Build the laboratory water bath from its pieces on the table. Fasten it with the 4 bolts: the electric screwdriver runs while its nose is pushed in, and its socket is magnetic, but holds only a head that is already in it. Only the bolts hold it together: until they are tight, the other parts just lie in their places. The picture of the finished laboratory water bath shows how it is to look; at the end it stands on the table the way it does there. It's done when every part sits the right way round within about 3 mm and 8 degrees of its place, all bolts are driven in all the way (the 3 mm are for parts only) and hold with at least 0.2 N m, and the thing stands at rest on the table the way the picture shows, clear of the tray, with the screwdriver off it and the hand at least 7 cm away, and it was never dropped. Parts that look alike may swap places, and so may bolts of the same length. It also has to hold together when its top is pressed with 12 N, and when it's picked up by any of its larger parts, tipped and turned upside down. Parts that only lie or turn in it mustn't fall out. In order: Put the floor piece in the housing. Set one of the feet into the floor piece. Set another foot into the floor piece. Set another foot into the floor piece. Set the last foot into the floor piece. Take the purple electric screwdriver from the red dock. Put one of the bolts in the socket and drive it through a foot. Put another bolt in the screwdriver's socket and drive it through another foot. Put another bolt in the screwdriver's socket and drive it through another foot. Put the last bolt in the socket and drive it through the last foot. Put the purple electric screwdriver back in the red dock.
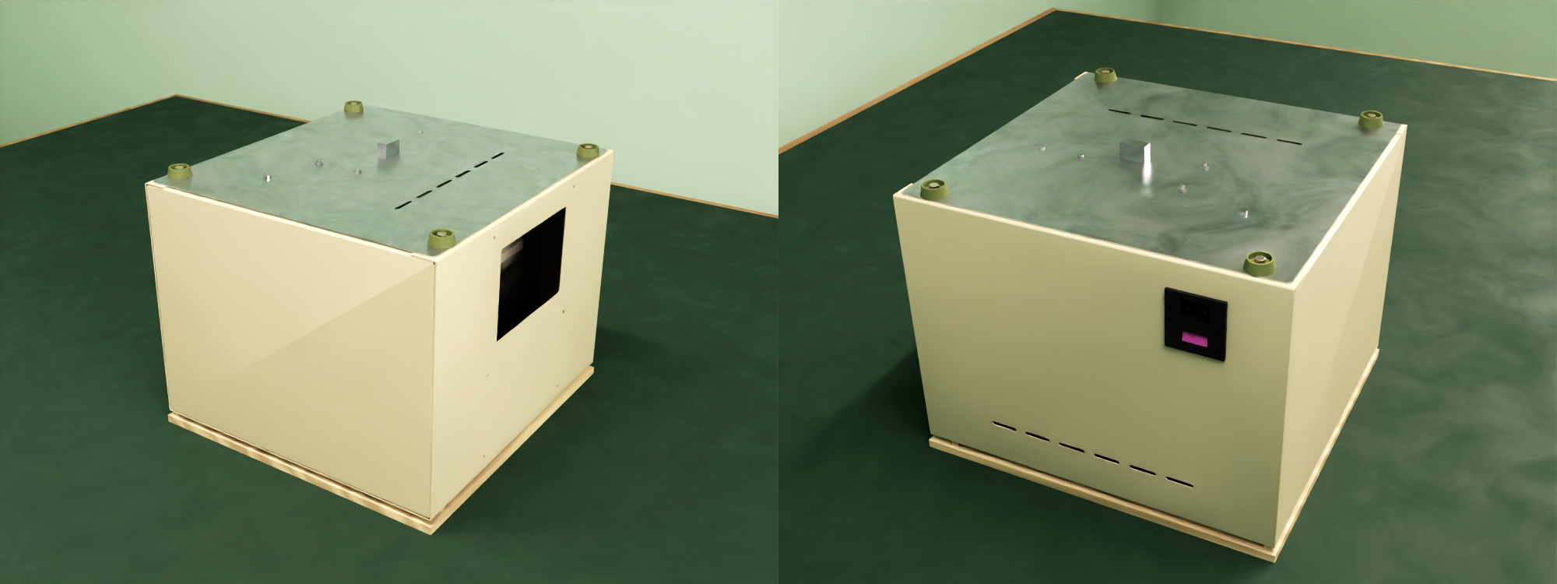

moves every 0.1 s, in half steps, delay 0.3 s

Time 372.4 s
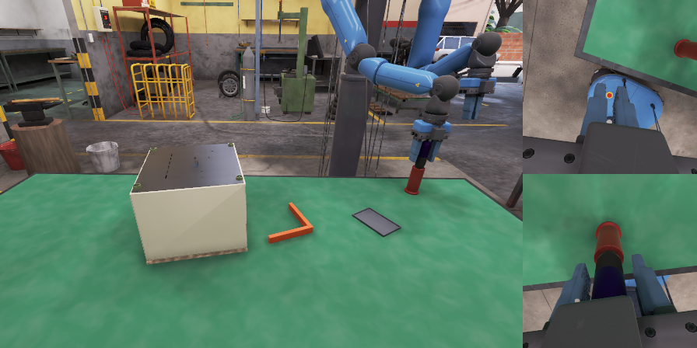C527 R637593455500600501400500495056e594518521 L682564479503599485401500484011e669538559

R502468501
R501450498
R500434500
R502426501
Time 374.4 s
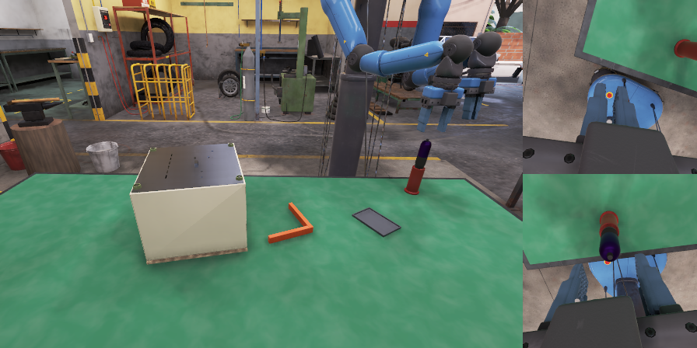C527 R637567455500600500400500495056e594519521 L682564479503599485401500484011e669538559

done
